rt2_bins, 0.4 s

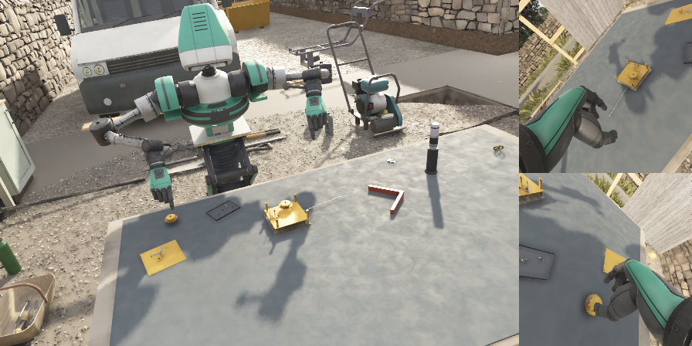R 506 -281 853, 1 1 -100, 100 0 1, 29, tips 15 17 124, 15 77 125, 6 44 74, -10 40 66, -22 39 60. L 501 300 991, 0 0 -100, -94 34 0, 29, tips 15 -16 124, 15 -77 125, 6 -43 74, -10 -40 66, -21 -39 59. Base. Camera 1748 -170 1563, -86 17 -47, 26 96 -14

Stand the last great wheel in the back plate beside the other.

0 123 115 109 131 126 128 183 128 129 128 128 127 129 128 128 128 128 128 128 128 128 128 128 128 128 128 128 128 179 128 128 128 128 128 128 128 128 128 128 128 128 128 128 128 128 128 128
